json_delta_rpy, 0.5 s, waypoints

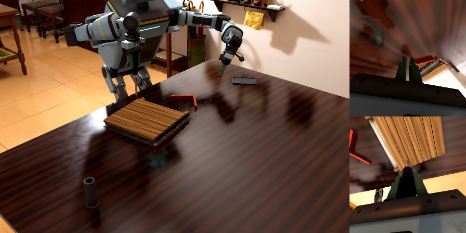R 514 -310 275, 0 0 -100, 17 -99 0, 29. L 560 239 91, 11 -57 -82, 69 -55 47, 9. Base. Camera 1921 -1150 920, -69 53 -50, 61 79 0

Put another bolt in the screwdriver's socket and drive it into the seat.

{"right": {"position": {"x": -3.3, "y": -96.5, "z": -16.0}, "rotation": {"roll": 0.0, "pitch": -0.1, "yaw": 0.0}, "grip": 0.00}, "left": {"position": {"x": 14.6, "y": 60.8, "z": -10.6}, "rotation": {"roll": 15.0, "pitch": 15.5, "yaw": 35.0}}, "base": {"forward": 0.0, "left": 0.1, "turn_left": 0.0}}
